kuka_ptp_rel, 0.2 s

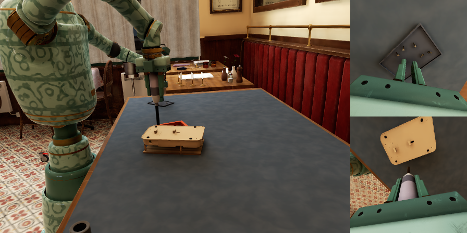R joints -52 141 40 114 122 -66 8, 429 -230 250, 0 -1 -100, 94 -34 0, 33. L joints 38 60 -51 68 94 -80 14, 427 520 29, 0 0 -100, 18 98 0, 16. Torso joints 375. Base. Camera 474 -1170 465, 2 95 -31, 100 -4 -6

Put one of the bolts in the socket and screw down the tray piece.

R: GRIP(23.5)
L: PTP_REL {A1 0.25, A2 1.89, A3 0.58, A4 1.77, A5 1.50, A6 -1.62, A7 -4.45}
